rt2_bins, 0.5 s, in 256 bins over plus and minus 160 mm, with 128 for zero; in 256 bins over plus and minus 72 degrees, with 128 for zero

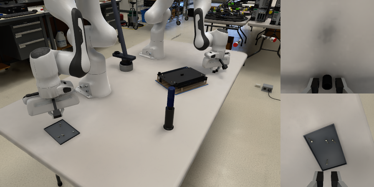R 160 -718 855, 0 0 -100, -50 -87 0, 13. L 571 282 776, 0 1 -100, -64 -77 0, 29. Camera 842 -1113 1375, -47 72 -51, 84 54 -1

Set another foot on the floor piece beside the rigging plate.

0 128 128 128 128 128 128 212 128 128 129 128 128 128 222
